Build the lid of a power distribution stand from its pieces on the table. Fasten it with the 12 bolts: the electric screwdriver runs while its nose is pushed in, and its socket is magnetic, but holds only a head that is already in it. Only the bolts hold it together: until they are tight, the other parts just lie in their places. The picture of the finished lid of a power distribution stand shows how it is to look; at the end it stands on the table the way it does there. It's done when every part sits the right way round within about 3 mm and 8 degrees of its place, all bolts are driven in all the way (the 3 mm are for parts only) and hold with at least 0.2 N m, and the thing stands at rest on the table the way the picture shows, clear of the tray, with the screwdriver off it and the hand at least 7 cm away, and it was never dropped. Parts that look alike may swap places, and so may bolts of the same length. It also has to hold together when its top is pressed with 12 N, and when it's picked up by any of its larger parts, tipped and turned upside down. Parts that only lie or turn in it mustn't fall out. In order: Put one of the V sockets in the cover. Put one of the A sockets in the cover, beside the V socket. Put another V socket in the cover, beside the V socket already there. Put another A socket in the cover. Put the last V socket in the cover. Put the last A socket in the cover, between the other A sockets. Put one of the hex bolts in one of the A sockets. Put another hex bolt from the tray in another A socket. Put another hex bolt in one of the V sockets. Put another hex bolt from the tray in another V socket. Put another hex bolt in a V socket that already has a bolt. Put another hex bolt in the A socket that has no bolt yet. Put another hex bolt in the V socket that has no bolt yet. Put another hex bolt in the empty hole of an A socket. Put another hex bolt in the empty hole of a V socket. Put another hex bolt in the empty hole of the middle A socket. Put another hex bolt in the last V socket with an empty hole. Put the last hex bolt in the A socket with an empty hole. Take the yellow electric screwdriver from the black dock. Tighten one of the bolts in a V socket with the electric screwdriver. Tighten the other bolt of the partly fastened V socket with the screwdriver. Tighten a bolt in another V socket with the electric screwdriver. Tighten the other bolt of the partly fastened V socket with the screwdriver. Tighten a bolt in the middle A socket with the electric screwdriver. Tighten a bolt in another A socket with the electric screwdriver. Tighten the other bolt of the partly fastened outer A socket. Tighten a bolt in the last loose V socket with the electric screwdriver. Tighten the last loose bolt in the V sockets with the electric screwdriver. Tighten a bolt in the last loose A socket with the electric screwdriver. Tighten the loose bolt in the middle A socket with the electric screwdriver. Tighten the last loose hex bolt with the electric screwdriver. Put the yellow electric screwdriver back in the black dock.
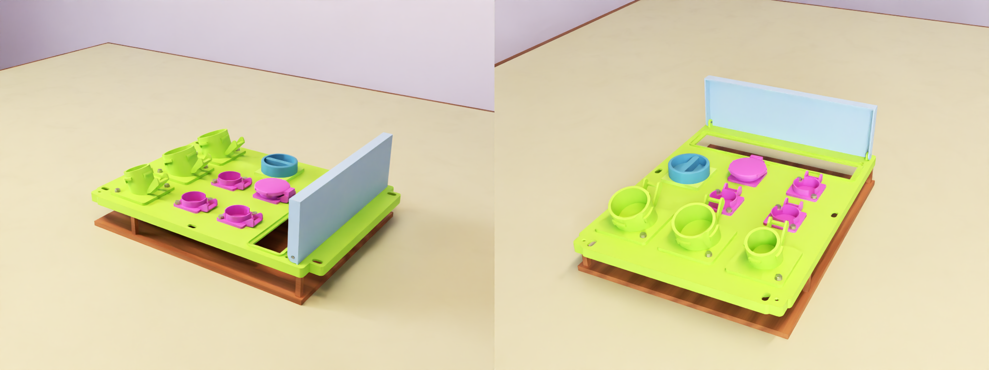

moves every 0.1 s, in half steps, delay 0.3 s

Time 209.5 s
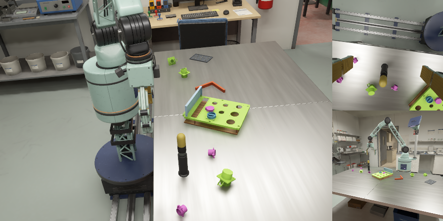C535 R469661466503600501500499600176e440498550

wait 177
B500497503
B500491511
B500483521
B500475531
B499467539
B497459547
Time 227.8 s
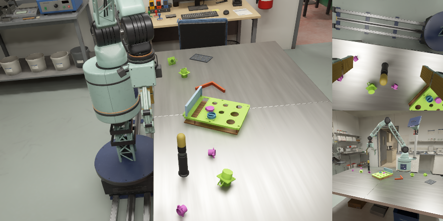C535 R473661465504600501498500600176e440498549

B496452555
B494446562
B490441568
B486437573
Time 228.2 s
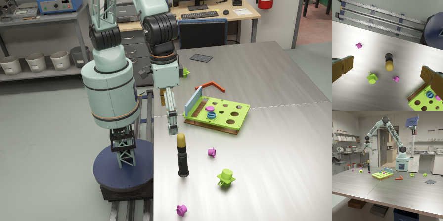C535 R492661460503600501486500599176e450498541

B483433576
B478432579
B473432580
B470433581
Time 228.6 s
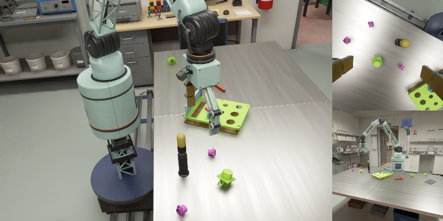C535 R523661456502600501466500594176e465498527

B466435580
B463439578
B462445574
B462451569
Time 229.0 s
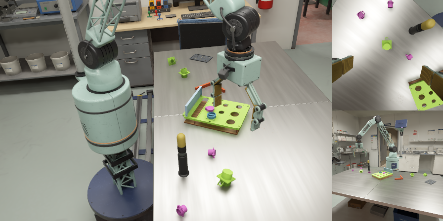C535 R552661457502600502445499584176e480498513

B463458564
B466464558
B469470551
B473476543
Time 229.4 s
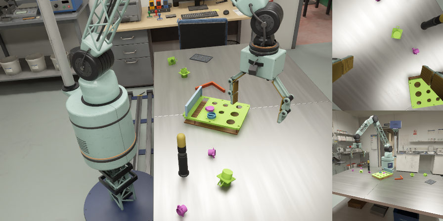C535 R571661463501600502429499570176e491498503

B478482534
B484488525
B490493515
hold
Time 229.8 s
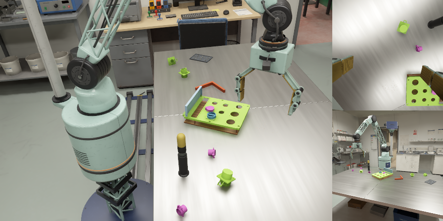C535 R580661470501600502420499560176e495498498

hold
hold
hold
hold
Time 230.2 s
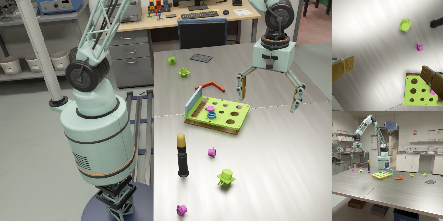C535 R582661473501600503418499557176e496498496

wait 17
R500508500
R500520500e500520500
R500536500e498536501
R500546500e496550502
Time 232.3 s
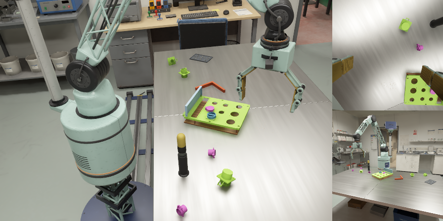C535 R582661473501600503418499557176e496498496

R500552500e498556501
R500562500e498564501
R500568500e496572500
R500570500e492580502
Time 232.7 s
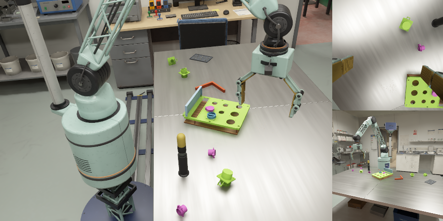C535 R582668473501600503418499557176e496504496

R500570500e486586503
R500568500e480588505
R500562500e474588506
R500552500e470584508
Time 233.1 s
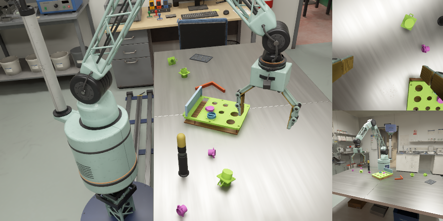C535 R582682473501600503418499557176e498516495

R500542500e468576507
R500528500e468566507
R500516500e470550508
Re476534505
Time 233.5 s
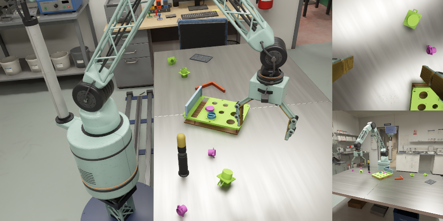C535 R582695473501600503418499557176e500527495

R500500500
hold
hold
hold
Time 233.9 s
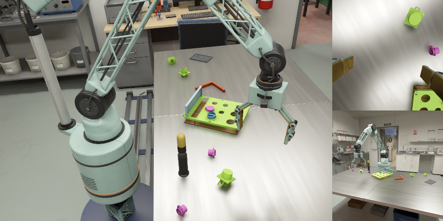C535 R582699473502600503418500557176e497534496

hold
hold
hold
hold
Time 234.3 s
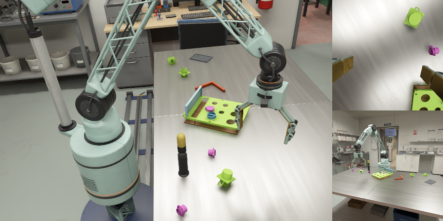C535 R582699473501600503418499557176e496535496

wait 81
R500498500500500500460
R498492501499504503460
R494486501496510506460
R483486506496516511460
R471490510494522514460
R464500513493526517460
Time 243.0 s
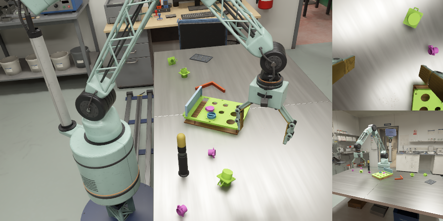C535 R582698473500600503419499558162e496535496

R462508514492528520460
R463514512493530521460
R465516511494530523460
R468516512494530523473
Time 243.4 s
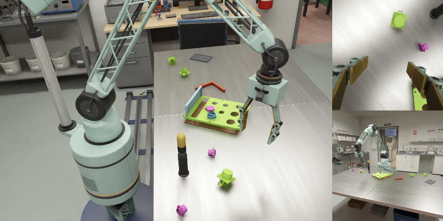C535 R575696475491600499430494571104e496535499

R470518511491530522500
R470520511491530522500
R470520512493530521500
R472520512495530521500
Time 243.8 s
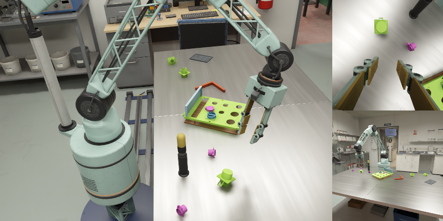C535 R568699477476597498449489585056e502539500

R473518509493530521500
R472520507493530521500
R473520509493530521500
R471520510495530521500
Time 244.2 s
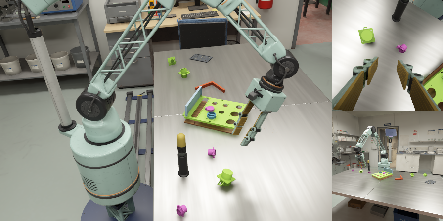C535 R561703480463593499470489595056e510544499

R474522511495530521500
R471522510495530521500
R472524512493530521500
R470526512493528521500
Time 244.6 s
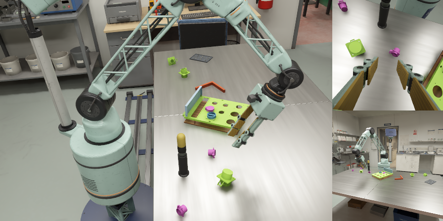C535 R555707482450586504493491599056e517551497

R470530512495528521500
R473532509495526518500
R478532504495522513500
R485528505497514508500
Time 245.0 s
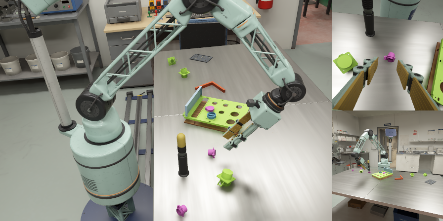C535 R549712485440579511515497599056e525559494

R488522504
R495514503
R498506501
hold
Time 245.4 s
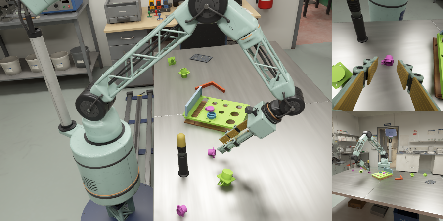C535 R545718486435574518528502596056e530566490

hold
hold
hold
hold
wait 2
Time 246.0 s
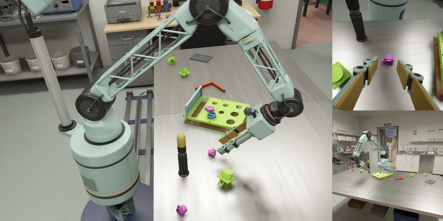C535 R544719486435574518528502596056e531567489

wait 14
R497502499
R496508500
R494516501
R490522503
R490526503
R491526504
R491524504
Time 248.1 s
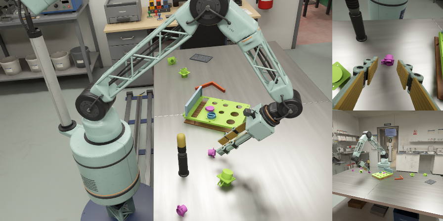C535 R543721486435574518528502596056e531567489

R490524503
R491524500502500499500
R492518502
R494512501
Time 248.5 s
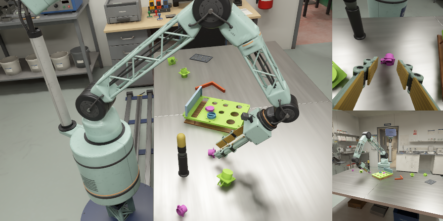C535 R541726487435574518528502596056e533570489

R496508502
R497506499
hold
hold
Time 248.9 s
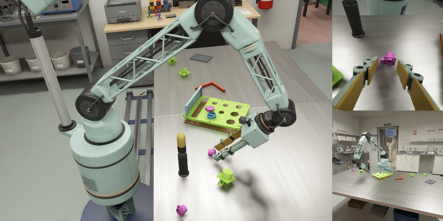C535 R540730487435574518528501596056e535572488

hold
hold
hold
hold
hold
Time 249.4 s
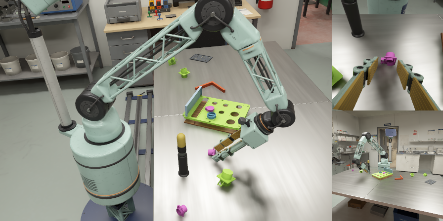C535 R539731487435574518528501596056e535572488

hold
R500500500500500500478
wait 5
R500498500
R500490500
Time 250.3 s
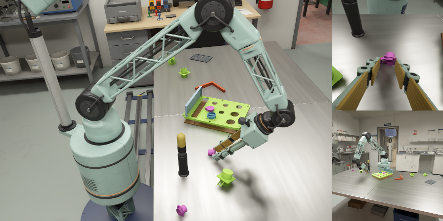C535 R539731487435574518528501596043e535572488

R500482500
R500474500
R501472502
R501476502
R500484500
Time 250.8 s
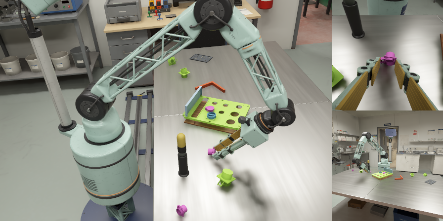C535 R539729487435574518528501596043e534570488

R500492500
hold
hold
hold
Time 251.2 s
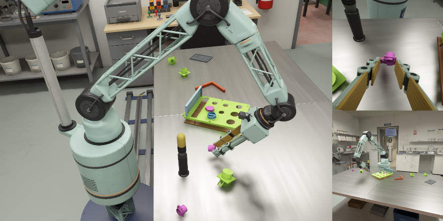C535 R539724488435574518528501596043e531567489

hold
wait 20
R503490501496502500500
R507478505490506498500
R517466516481508494500
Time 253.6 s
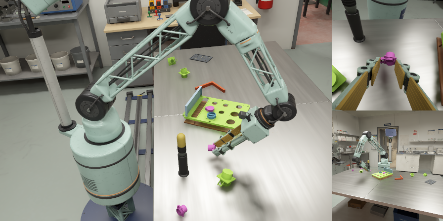C535 R539724488435574518528501596043e531567489

R528460529476510492500
R537460539470514493500
R541466547469516491500
R539472552469518491500
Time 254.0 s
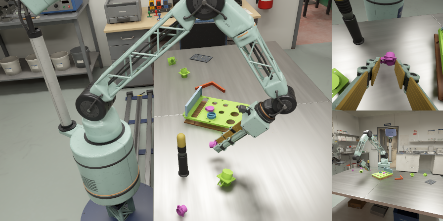C535 R542719490438577515533509594043e528563492

R535476552469520491500
R530478552471522490500
R526480552472522489500
R523484551472522489500
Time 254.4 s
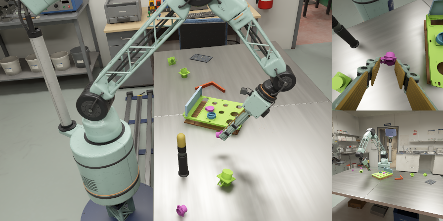C535 R550712500444583502545528585043e524556504

R521488552472522489500
R519488551474524488500
R515486553474524488500
R513486554476526487500
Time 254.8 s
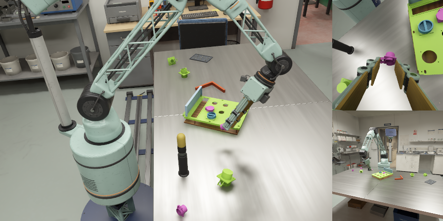C535 R555708511449586492560541569043e520552516

R511488555478526487500
R509490554477526485500
R507490555477526485500
R507490555479526484500
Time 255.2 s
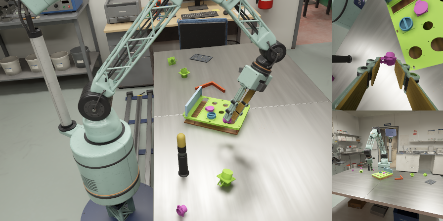C535 R558705523454588484574547548043e517549526

R507492555481526485500
R504492554480526483500
R503492555480526483500
R499492556482526482500
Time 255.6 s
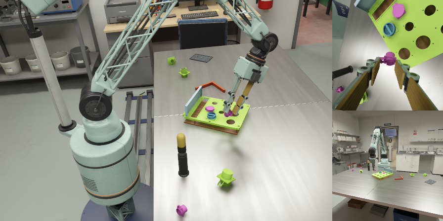C535 R560703534461589477586544524043e513547535

R501492560484528481500
R499494561484528481500
R498494563486528480500
R496496564486528480500
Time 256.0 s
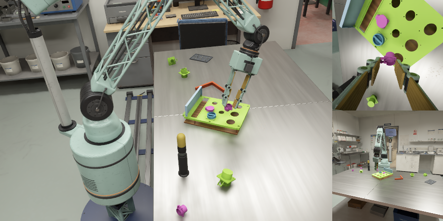C535 R561702546467590471594535501043e509545544

R495496567488526479500
R495504572488526479500
R496510578489526479500
R499528570488526481500
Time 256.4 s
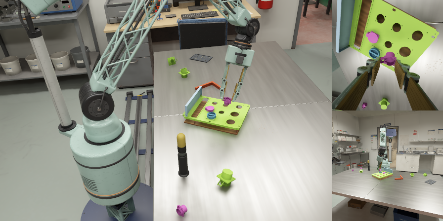C535 R560701560473590466595520478043e504543553

R500544558490524485500
R502552535493518490500
R500544513
R498534501
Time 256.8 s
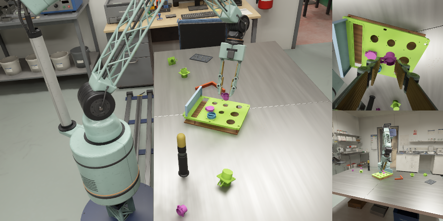C535 R560705575479590461591503459043e501545564

R497524499504502498500
R500514500
hold
hold
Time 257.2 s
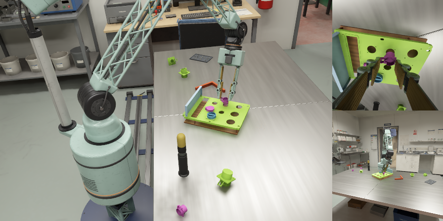C535 R560714578480589460589500454043e506551570

hold
hold
hold
hold
